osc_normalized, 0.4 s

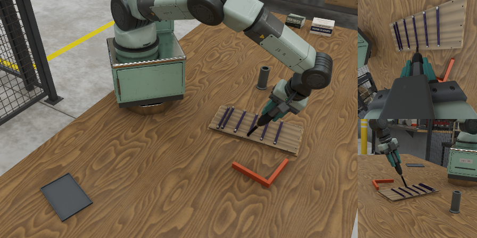R 359 334 155, -39 -21 -90, 55 74 -40, 30. Camera 1068 -147 809, -74 19 -65, 24 97 1

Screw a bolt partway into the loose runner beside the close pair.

[-0.062, -0.034, 0.097, 0.065, -0.111, 0.001, 1.00]
